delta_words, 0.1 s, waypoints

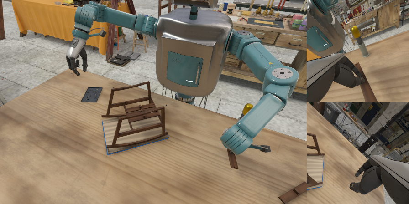R -317 391 668, 0 100 0, -46 0 -89, 12, tips 15 28 124, 15 66 125, 7 43 74. L 325 594 406, 26 96 -4, -12 -1 -99, 0, tips 15 -38 125, 16 -56 126, 7 -44 66. Base. Camera 678, 1 65 76, 100 -1 0

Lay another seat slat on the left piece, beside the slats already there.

R up 1 tipaway 0 close 1t500500500i500501500m500501499 L left 40 up 40 away 50 ccw 14t501493498i501508497m500500500 B500500500
